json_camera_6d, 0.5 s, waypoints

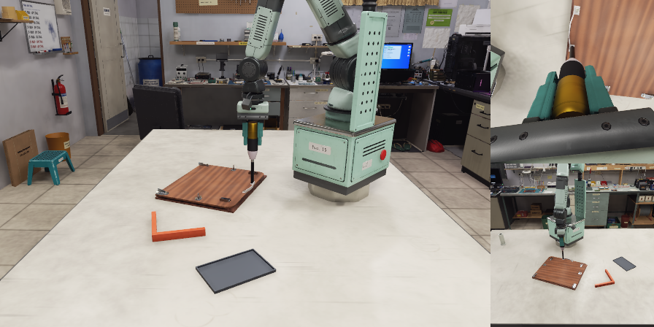R 24 -72 1189, 0 95 33, -100 -2 4, 34. Camera 487, 1 -94 -33
{"arm": {"position": [0.024, -0.072, 1.189], "rotation": [-0.047, 0.325, -0.944, -0.999, -0.017, 0.044], "gripper": 0.034}}

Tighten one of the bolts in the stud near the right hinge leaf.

{"arm": {"position": [0.024, -0.076, 1.187], "rotation": [0.015, 0.328, -0.944, -1.000, -0.002, -0.016], "gripper": 0.000}}
